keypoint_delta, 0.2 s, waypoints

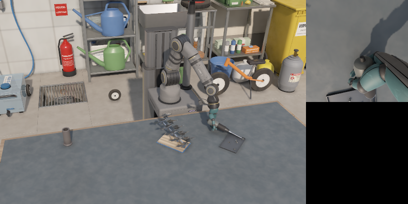R 353 1040 1444, 10 54 -83, 9 83 55, 1, tips 13 29 103, 18 44 104, 3 42 103. Base. Camera 1843, 1 52 86, 100 -1 0

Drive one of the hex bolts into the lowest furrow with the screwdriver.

R503501498500502502500495497t500502499i500496499m501497498 B500500500
